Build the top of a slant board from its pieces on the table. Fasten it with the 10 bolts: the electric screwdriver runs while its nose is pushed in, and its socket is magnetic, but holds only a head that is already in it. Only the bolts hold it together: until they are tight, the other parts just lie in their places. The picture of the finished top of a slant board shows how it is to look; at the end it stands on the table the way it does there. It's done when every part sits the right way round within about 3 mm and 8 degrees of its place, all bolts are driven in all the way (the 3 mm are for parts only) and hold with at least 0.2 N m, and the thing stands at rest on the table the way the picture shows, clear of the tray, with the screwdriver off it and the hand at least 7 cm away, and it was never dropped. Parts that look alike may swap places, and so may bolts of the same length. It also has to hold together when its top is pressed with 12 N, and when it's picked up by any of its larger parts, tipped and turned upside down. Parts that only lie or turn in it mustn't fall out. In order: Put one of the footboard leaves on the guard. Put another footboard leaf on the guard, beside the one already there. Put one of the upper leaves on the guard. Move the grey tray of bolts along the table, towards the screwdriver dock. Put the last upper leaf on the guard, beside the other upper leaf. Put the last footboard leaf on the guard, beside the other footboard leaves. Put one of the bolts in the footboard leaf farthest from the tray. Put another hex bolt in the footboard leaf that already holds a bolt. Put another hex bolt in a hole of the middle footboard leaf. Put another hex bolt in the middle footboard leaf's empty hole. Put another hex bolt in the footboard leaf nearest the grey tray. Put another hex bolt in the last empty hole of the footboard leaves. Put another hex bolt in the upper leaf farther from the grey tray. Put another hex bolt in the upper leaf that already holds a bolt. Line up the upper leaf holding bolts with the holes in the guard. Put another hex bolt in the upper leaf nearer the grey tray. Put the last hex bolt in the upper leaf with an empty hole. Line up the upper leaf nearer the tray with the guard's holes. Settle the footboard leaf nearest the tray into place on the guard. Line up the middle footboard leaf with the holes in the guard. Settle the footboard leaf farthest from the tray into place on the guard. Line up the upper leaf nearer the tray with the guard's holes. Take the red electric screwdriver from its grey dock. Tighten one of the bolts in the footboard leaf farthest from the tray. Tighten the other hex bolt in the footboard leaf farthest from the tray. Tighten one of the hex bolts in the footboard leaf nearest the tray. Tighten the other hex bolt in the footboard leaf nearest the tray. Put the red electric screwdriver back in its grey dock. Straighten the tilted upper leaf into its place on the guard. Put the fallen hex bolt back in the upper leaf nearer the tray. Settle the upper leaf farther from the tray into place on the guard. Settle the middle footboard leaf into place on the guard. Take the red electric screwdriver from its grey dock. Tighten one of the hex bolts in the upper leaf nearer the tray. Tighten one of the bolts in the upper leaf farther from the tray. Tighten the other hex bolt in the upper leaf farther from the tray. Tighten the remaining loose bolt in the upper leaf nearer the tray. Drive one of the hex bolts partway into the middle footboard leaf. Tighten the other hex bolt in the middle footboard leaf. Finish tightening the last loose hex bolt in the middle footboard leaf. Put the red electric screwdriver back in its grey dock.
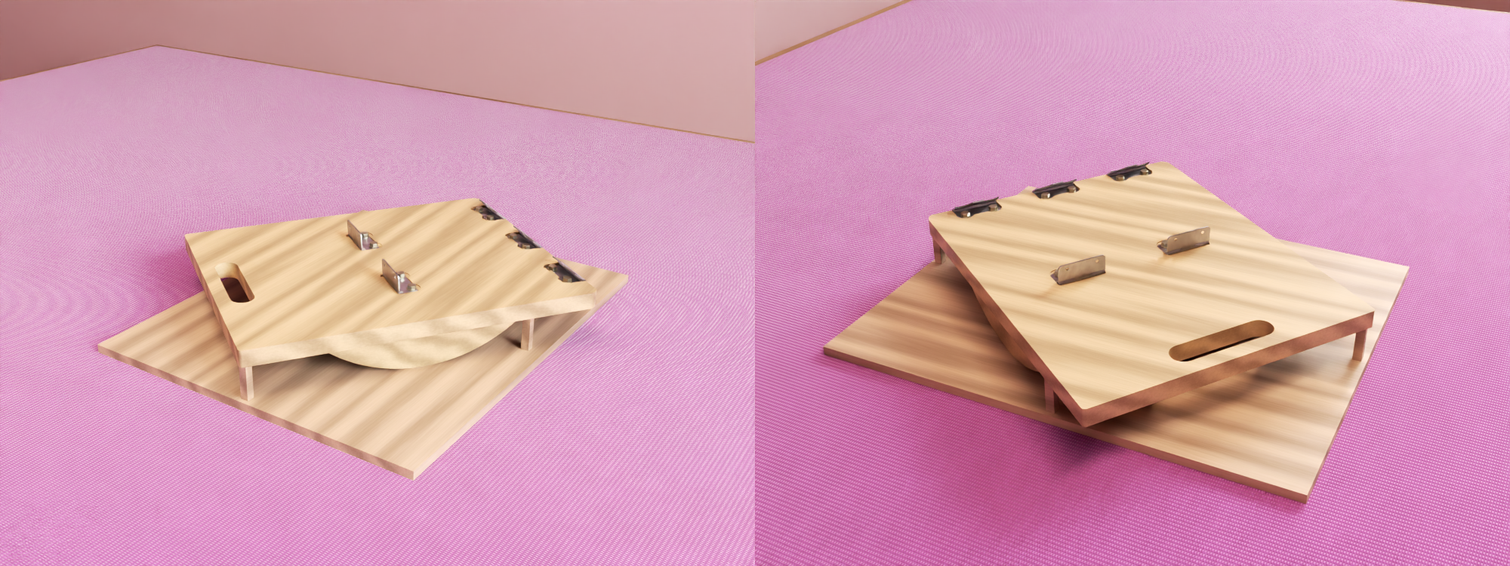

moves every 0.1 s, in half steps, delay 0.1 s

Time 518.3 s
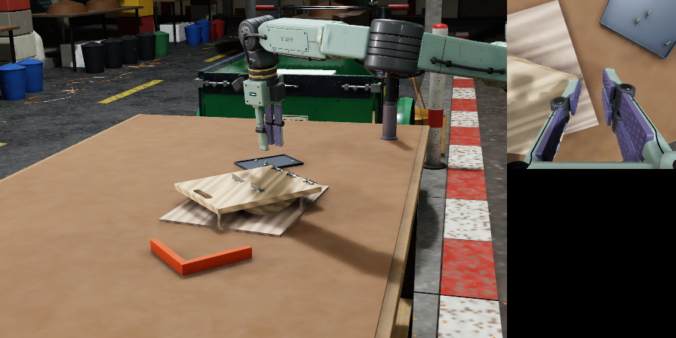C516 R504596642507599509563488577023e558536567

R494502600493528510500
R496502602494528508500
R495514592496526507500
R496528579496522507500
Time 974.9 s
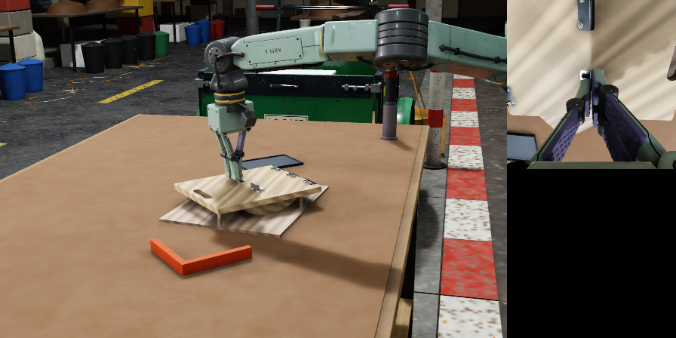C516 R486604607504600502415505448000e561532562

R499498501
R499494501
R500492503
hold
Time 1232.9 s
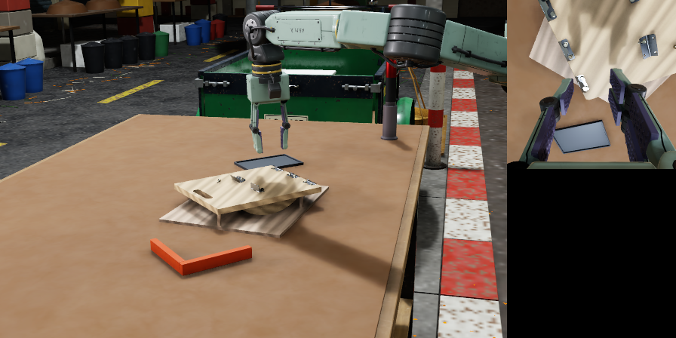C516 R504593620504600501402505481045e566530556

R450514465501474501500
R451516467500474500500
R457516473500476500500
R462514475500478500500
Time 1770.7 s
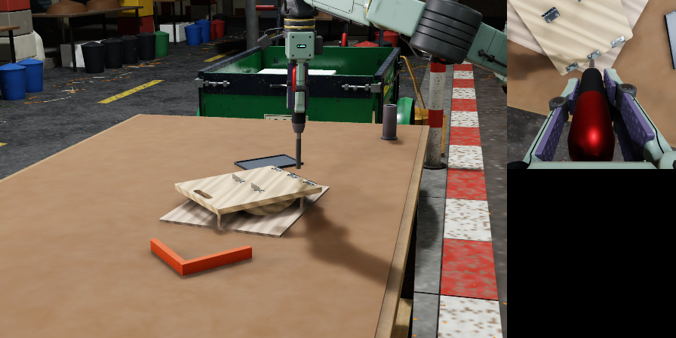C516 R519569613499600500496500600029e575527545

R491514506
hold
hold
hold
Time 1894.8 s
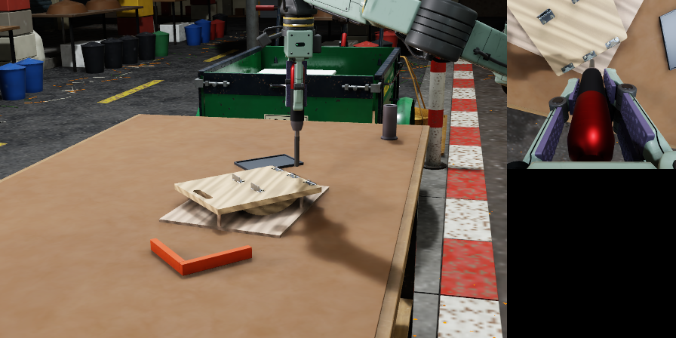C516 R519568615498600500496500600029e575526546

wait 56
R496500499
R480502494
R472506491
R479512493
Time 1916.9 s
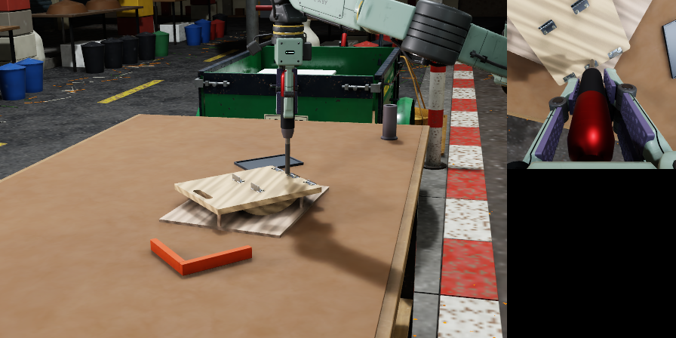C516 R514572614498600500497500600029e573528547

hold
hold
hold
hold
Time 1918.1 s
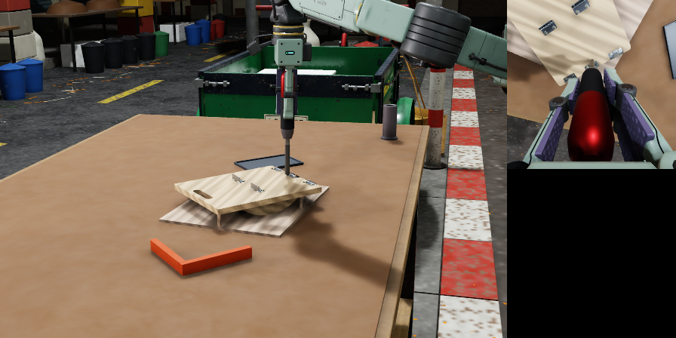C516 R514572614498600500497500600029e573529547

hold
R501500504
hold
hold
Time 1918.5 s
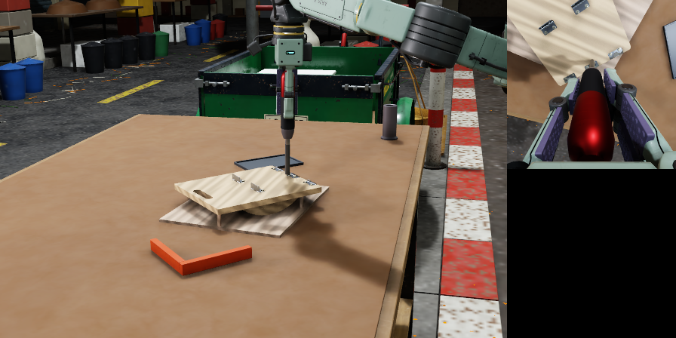C516 R514572614498600500497500600029e573529547

R501502501
R503502503
hold
hold
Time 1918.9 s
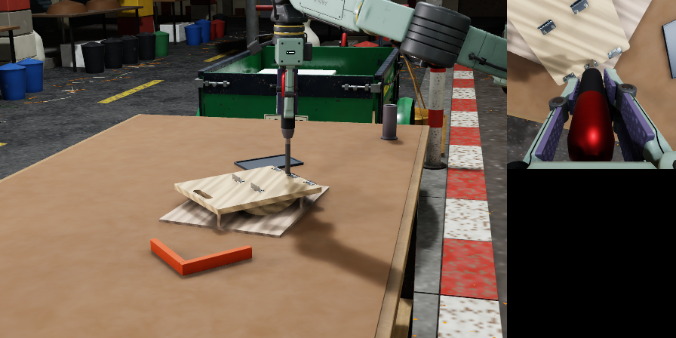C516 R514572614498600500497500600029e573529547

R500502503
R501504504
hold
hold
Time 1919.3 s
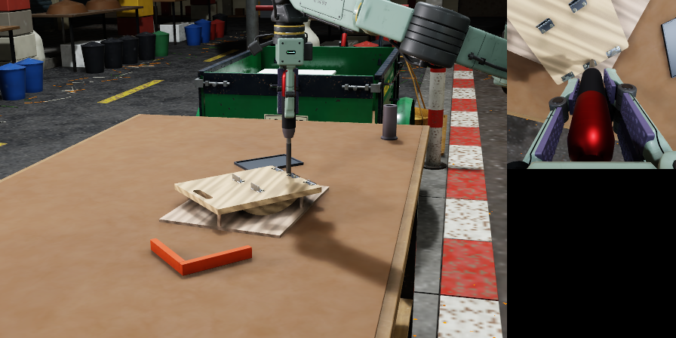C516 R515572615499600500497500600029e572529547

hold
hold
hold
hold
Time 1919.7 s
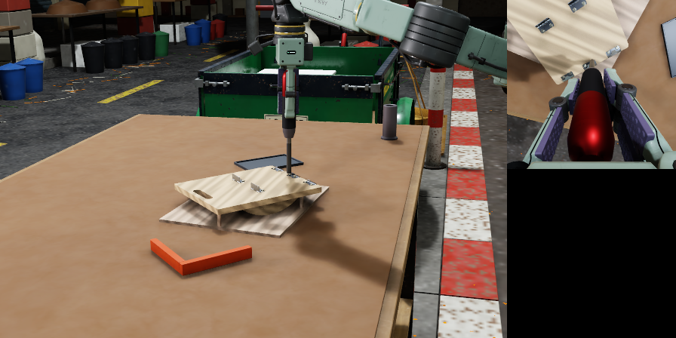C516 R515572615498600500497500600029e572529547

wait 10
R499502499
R499500499
R499498499
R499498499
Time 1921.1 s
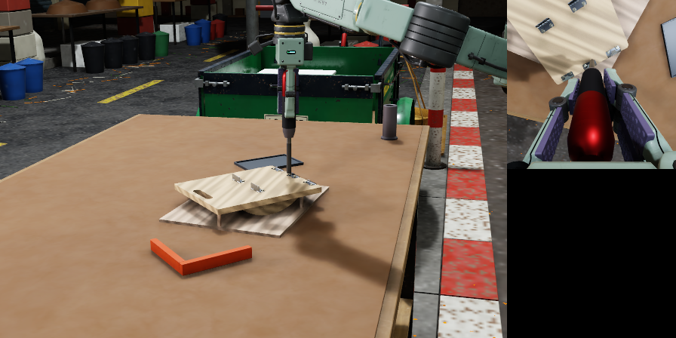C516 R515572615499600500497500600029e572529547

R500494500
R501488501
R503484500
R501484499
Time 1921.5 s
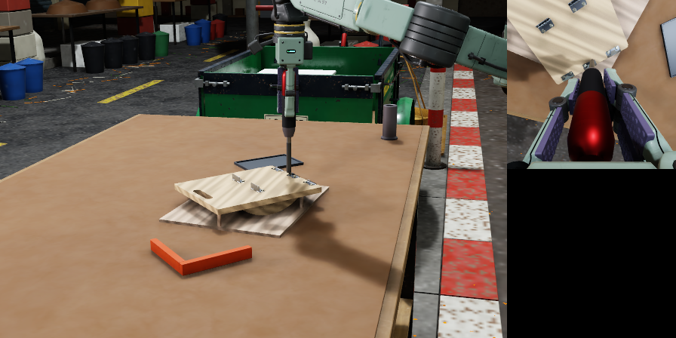C516 R515571615499600500497500600029e572529547

R507488499
R518492502
R525494503
R523492500
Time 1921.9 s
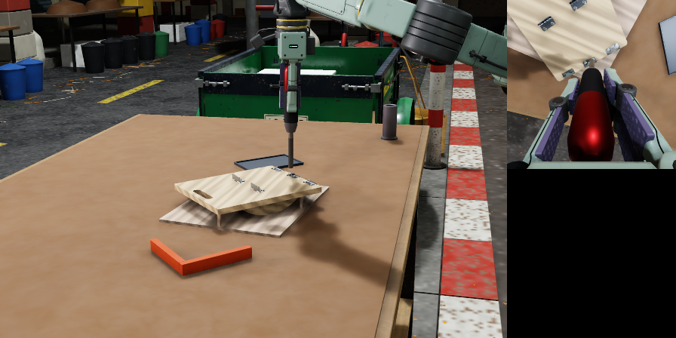C516 R517569615498600500496500600029e573528547

R514494500
hold
hold
hold
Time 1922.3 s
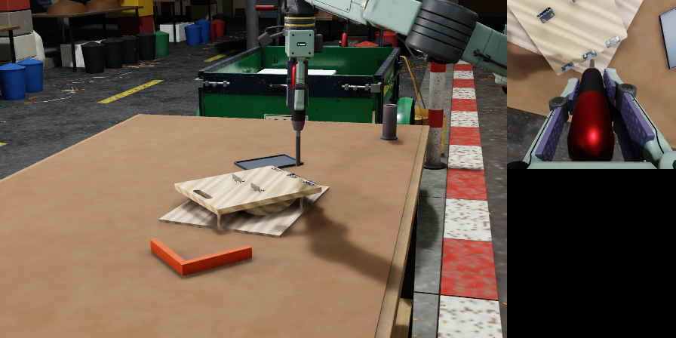C516 R520568615498600500496500600029e575527545

hold
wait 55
R496498499
R479500495
R465504492
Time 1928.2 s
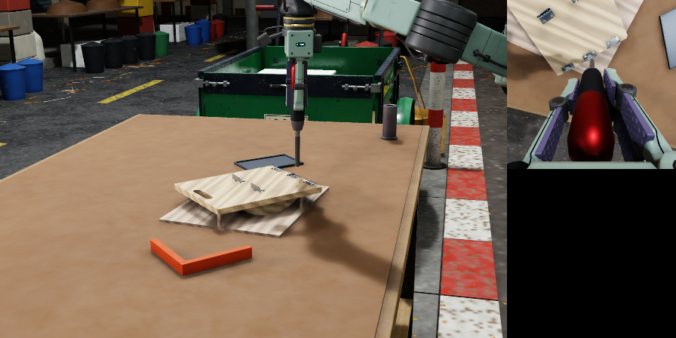C516 R519568615498600500497500600029e575527546

R469512494
R483518497
R493514501
R496508501
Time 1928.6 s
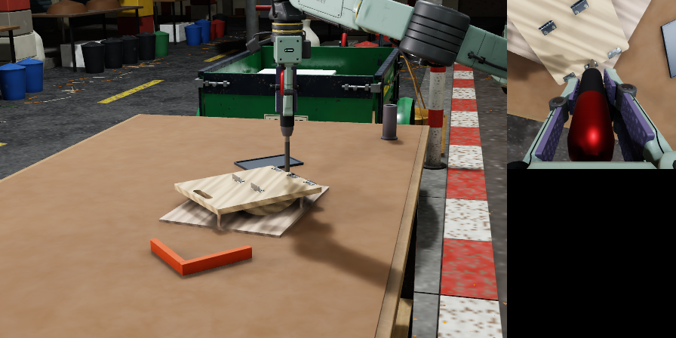C516 R514572614499600500496500600029e572529547

R499504501
R500504500
hold
hold
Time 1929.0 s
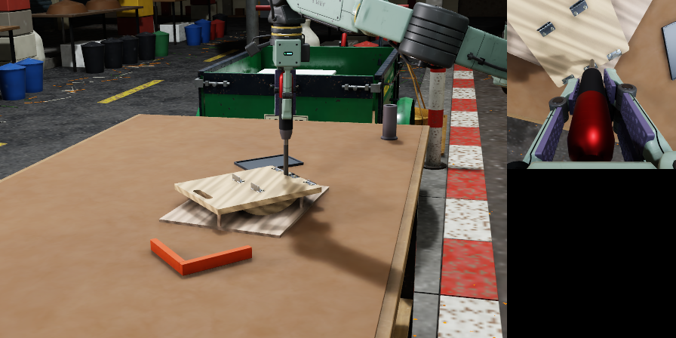C516 R513573614498600500497500600029e572529547

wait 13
R503500500
hold
hold
R501498501
hold
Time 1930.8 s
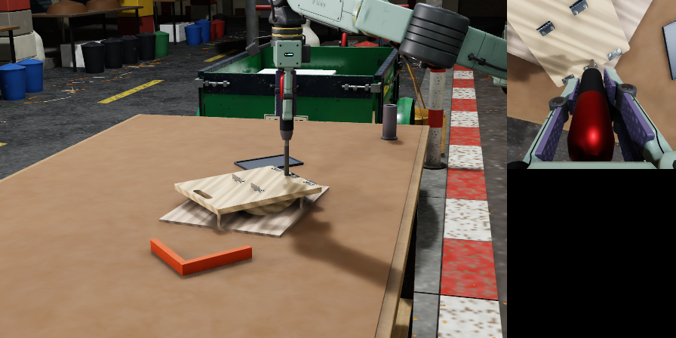C516 R513573614498600500497500600029e572530547

R501498501
R501498501
hold
R503498500
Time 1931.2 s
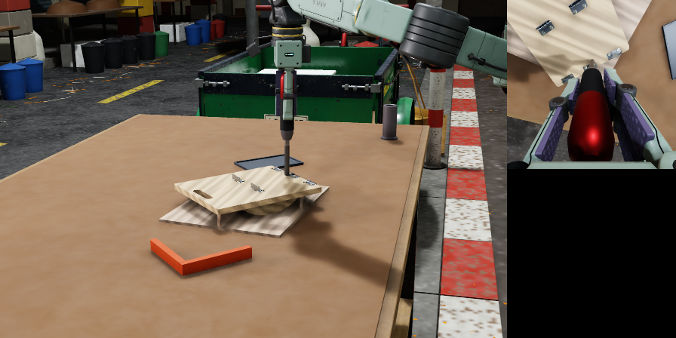C516 R514573615498600500497500600029e572530547

hold
hold
hold
hold
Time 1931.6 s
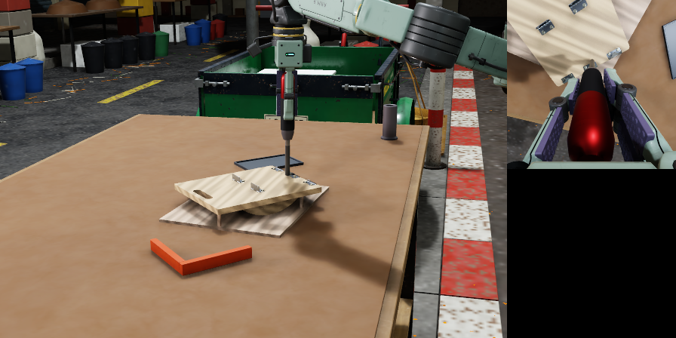C516 R514573615498600500497500600029e572530547

hold
hold
hold
hold
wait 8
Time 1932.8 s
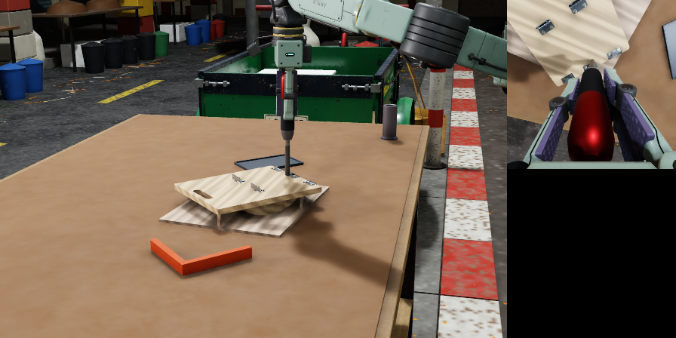C516 R514573615498600500497500600029e572530547

R500498500
R499498499
R496496499
hold
R497492500
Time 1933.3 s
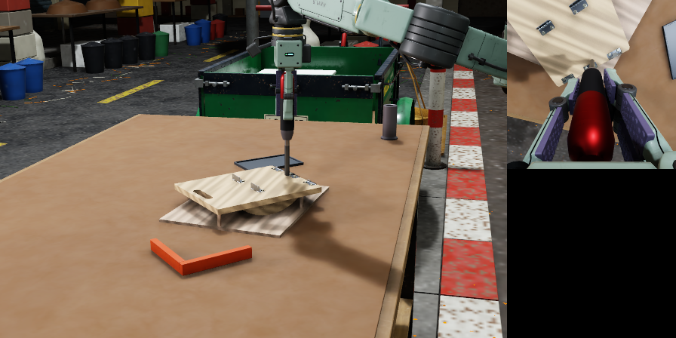C516 R514573614499600500496500600029e572530547

R497484500
R504478501
R516478502
R525482503
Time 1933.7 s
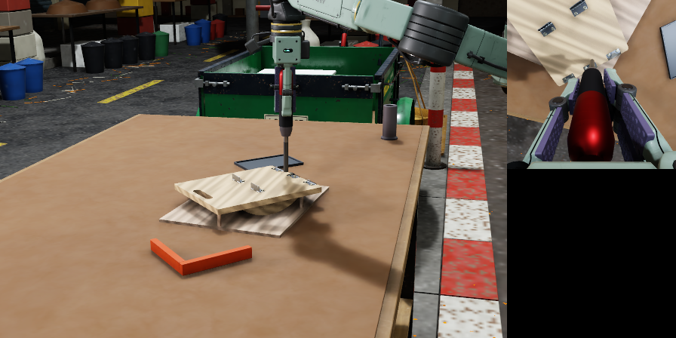C516 R513571615499600500497500600029e572528548

R532488505
R527494505
hold
hold
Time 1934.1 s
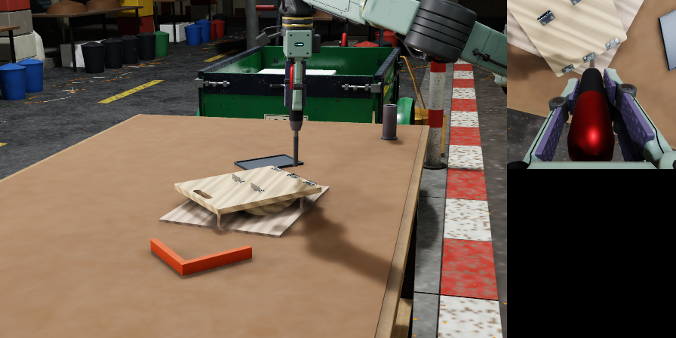C516 R519568615498600500497500600029e575527546

hold
hold
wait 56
R493500501
R482502501
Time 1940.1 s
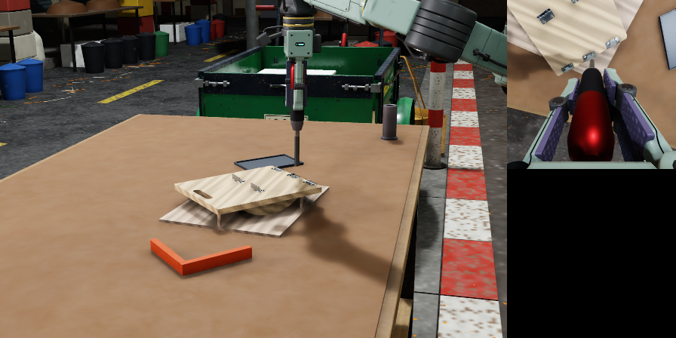C516 R519568615498600500497500600029e574527546

R479508501
R484514498
R493512498
hold
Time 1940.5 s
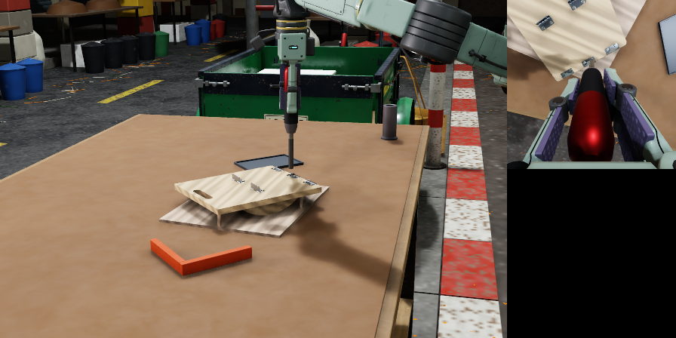C516 R516570615499600500497500600029e573528547

hold
hold
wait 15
R500500500
R500502500
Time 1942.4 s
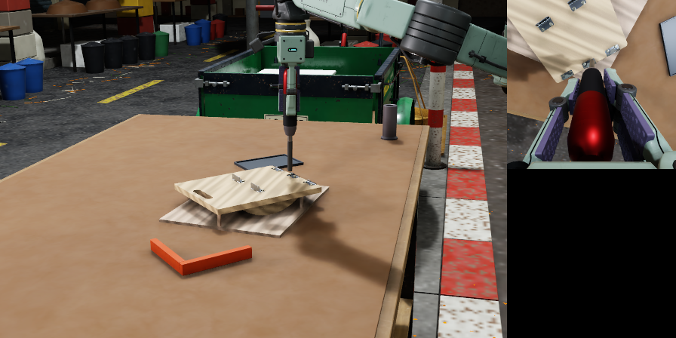C516 R515571615498600500497500600029e573528547

R501504499
R501504499
R501502501
R500502503
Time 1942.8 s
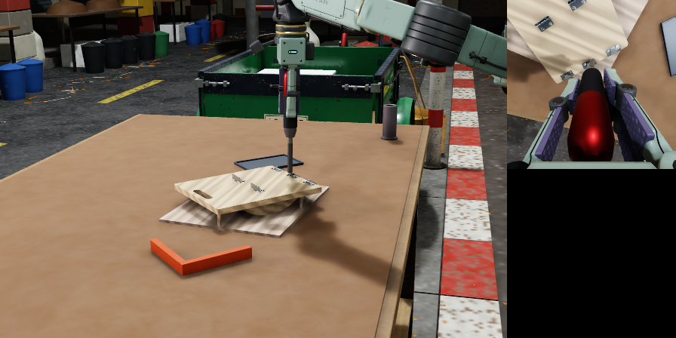C516 R515572615498600500496500600029e573529547

hold
hold
hold
hold
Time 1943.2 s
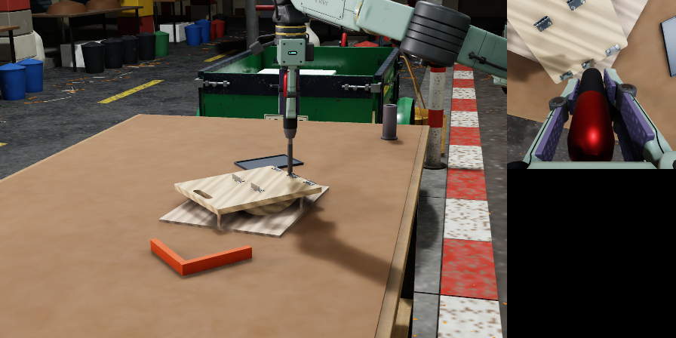C516 R515573616499600500497500600029e573529547

hold
hold
hold
hold
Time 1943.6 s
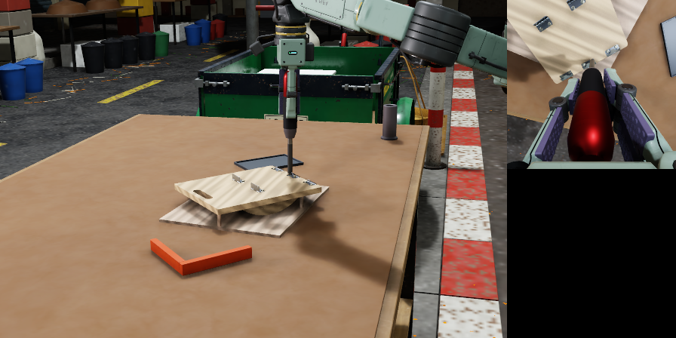C516 R515573616498600500497500600029e573529547

hold
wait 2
R499500499
R497500500
R497502500
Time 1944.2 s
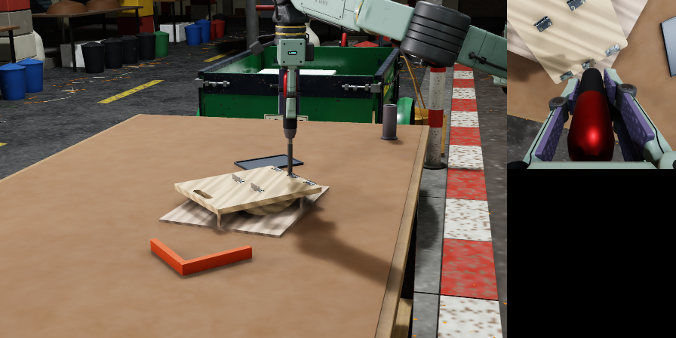C516 R515573615499600500497500600029e573529547

R497502500
R496502499
R494502497
hold
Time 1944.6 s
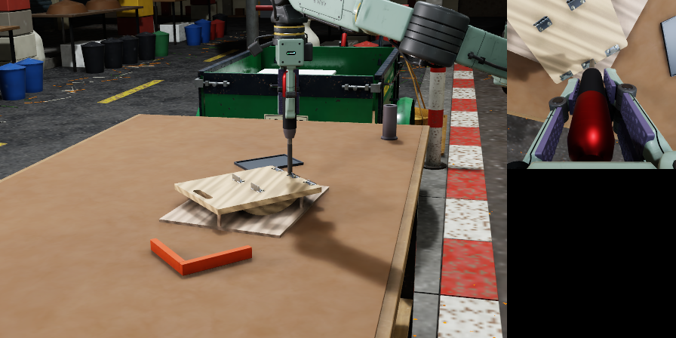C516 R515573615500600500497500600029e572529547

R496502499
R496502499
hold
R496502499
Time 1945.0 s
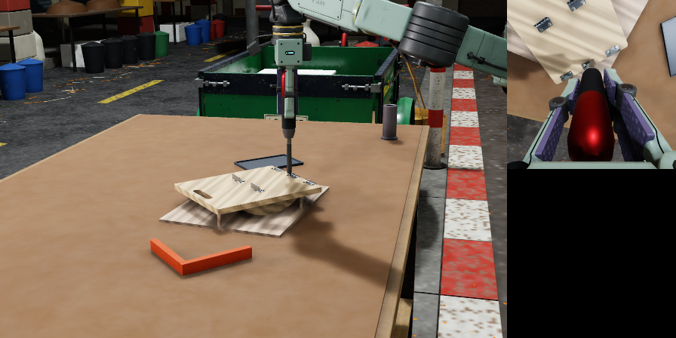C516 R514572615500600500497500600029e572529548

R496502499
hold
R496504499
hold
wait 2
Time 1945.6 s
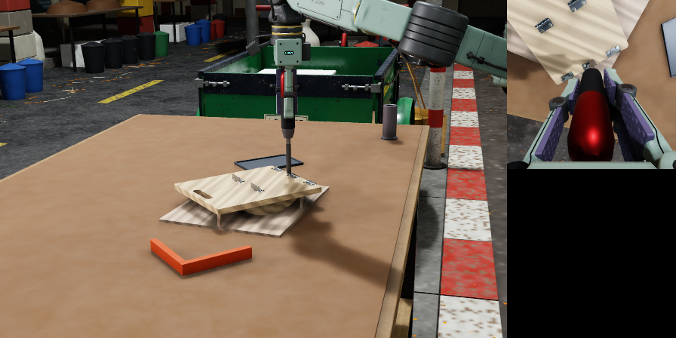C516 R514572615500600500497500600029e572529548

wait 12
R497502500
hold
R499500501
R499498501
R497492500
R499488499
R501486499
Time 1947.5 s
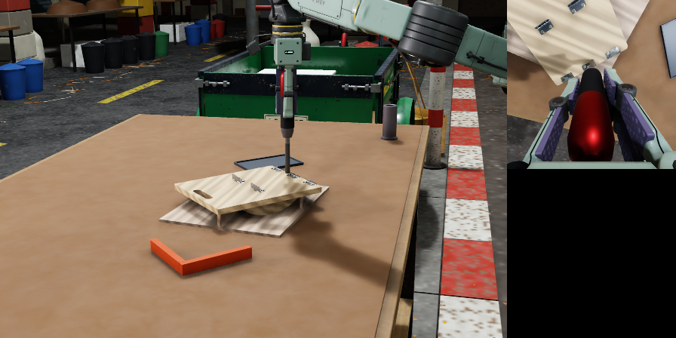C516 R514572615499600500497500600029e572529548

R504486501
R513488502
R524492502
R528494500
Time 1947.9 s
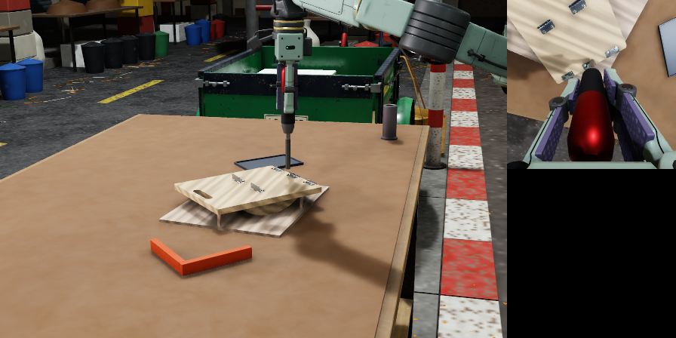C516 R515570615498600500497500600029e573527547

R525494500
R514496500
hold
hold
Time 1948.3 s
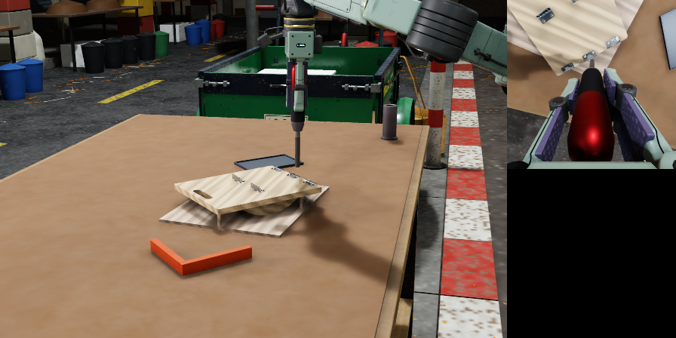C516 R520569615498600500496500600029e575527545

hold
hold
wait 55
R499498496
R495498483
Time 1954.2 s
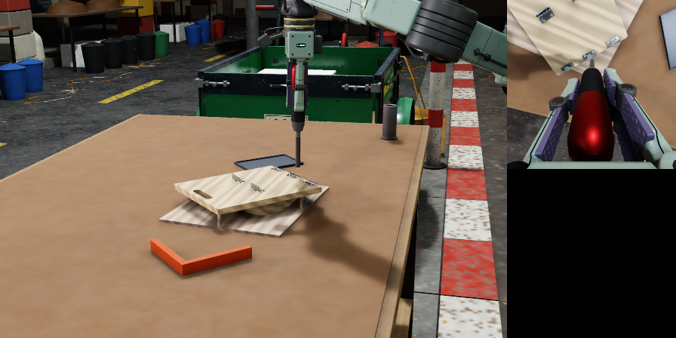C516 R520569615498600500497500600029e575527545

R492502472
R492510477
R494514489
R497510497
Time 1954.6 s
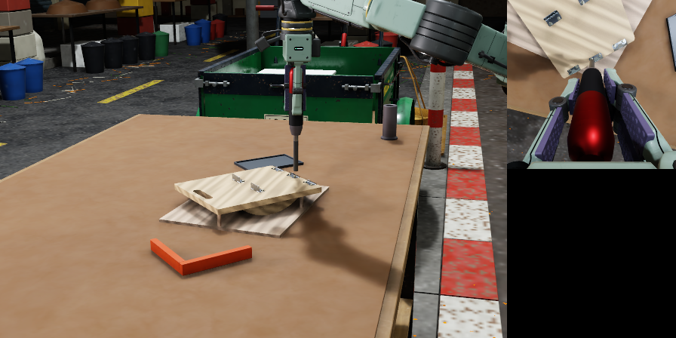C516 R518570611499600500497500600029e576528543

hold
hold
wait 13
R499500499
R499502499
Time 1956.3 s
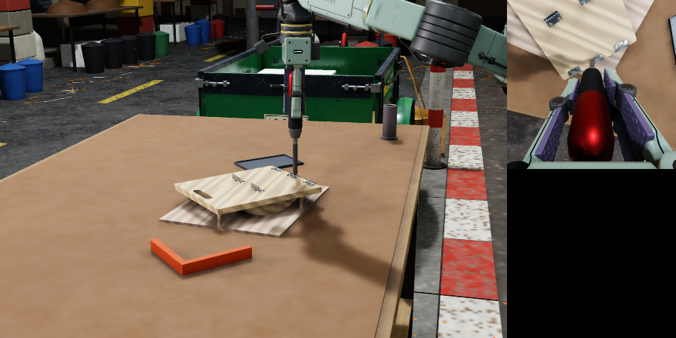C516 R518571611498600500497500600029e576528543

R500504500
R501504501
R501502499
R501502499
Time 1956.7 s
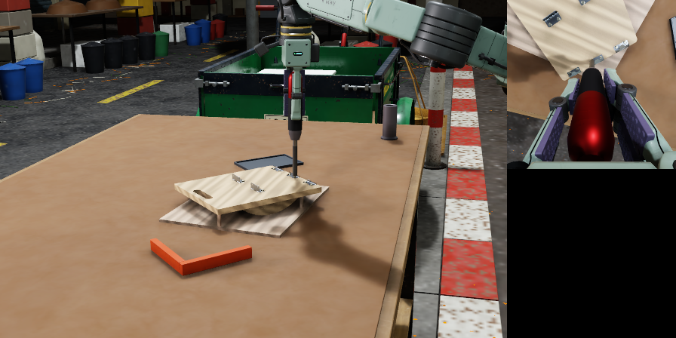C516 R518572611498600500497500600029e576529543

R500502500
hold
hold
hold
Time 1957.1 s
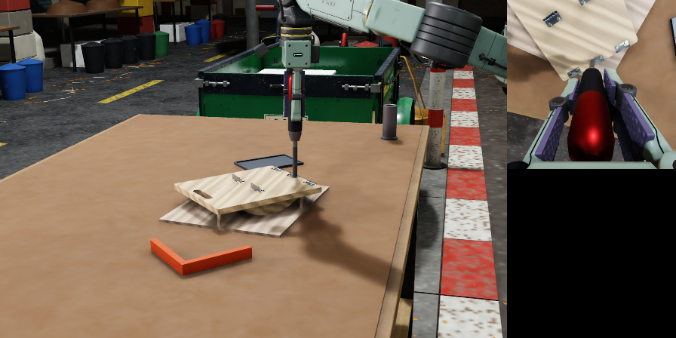C516 R518573611498600500497500600029e576529543

hold
hold
hold
hold
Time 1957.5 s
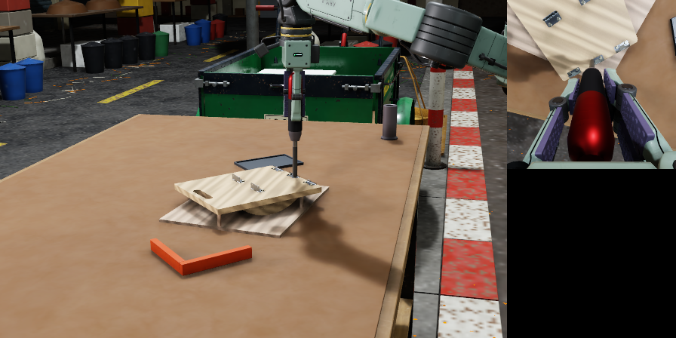C516 R518573611498600500497500600029e576529543

hold
hold
hold
hold
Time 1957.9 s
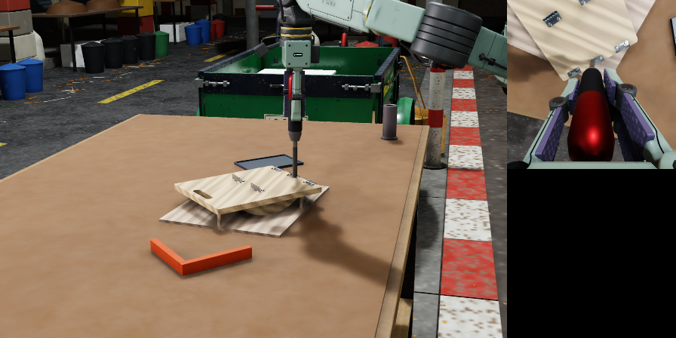C516 R518573611498600500497500600029e576529543

hold
hold
hold
hold
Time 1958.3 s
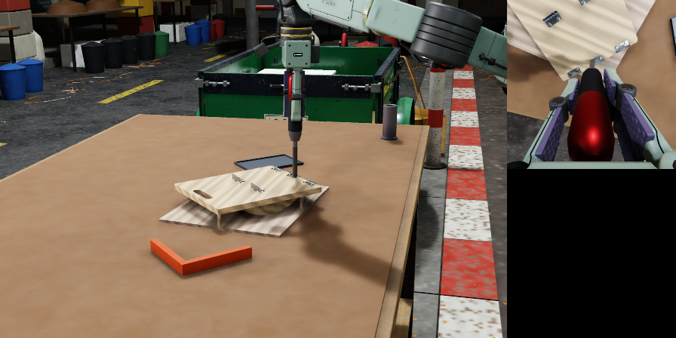C516 R518573611498600500497500600029e576529543

hold
hold
hold
hold
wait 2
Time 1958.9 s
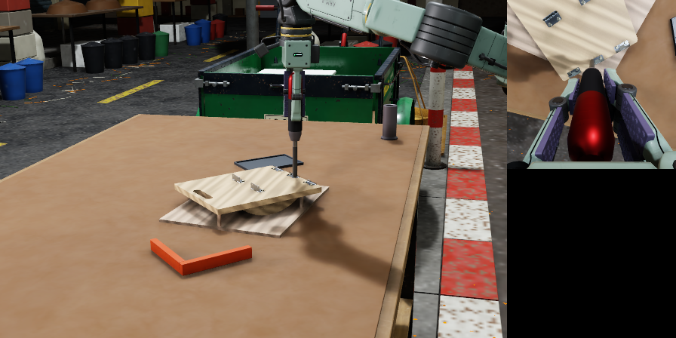C516 R518573611498600500497500600029e576529543

hold
hold
hold
hold
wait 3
